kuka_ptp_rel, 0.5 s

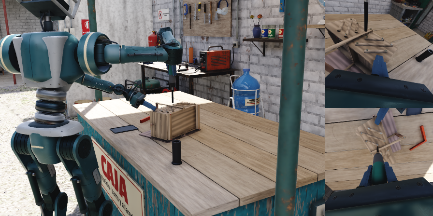R joints 82 64 -67 94 -102 101 -118, 493 -398 350, 14 -10 -99, 58 81 0, 32. L joints 65 -12 -101 61 -92 12 -19, 421 -312 169, 12 -88 -47, -99 -13 -1, 0. Torso joints 474. Base. Camera -1197 -972 599, 91 34 -24, 35 -94 -3

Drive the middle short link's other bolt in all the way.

R: PTP_REL {A1 1.33, A2 -8.68, A3 -3.13, A4 -9.37, A5 -2.10, A6 5.56, A7 -1.56}
R: GRIP(0.0)
L: PTP_REL {A1 0.07, A2 -0.04, A3 -0.10, A4 0.04, A5 -0.23, A6 -0.05, A7 0.32}
